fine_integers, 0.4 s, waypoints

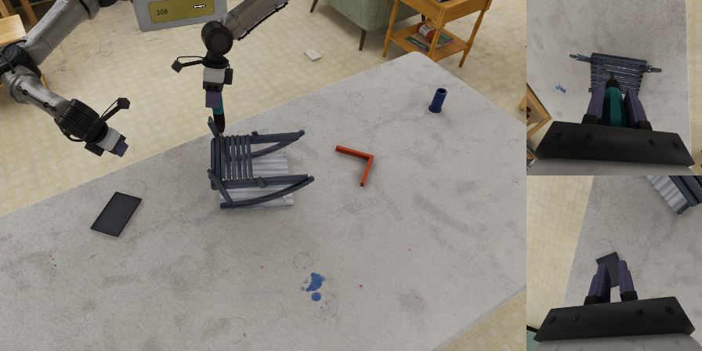R 537 -258 259, -28 28 -92, 71 70 0, 16. L 488 23 318, 24 -20 -95, -93 25 -29, 30. Base. Camera 1390 -57 1064, -62 15 -77, 26 97 -2
53731,-25759,25868,-10603,-25477,-2221,1607,48803,2267,31778,-18250,24228,-4786,2990,0,0,0

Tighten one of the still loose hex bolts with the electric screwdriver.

53760,-25779,25885,-10603,-25483,-2215,1607,45194,2812,33137,-19653,25571,-2179,21,-2,1,0
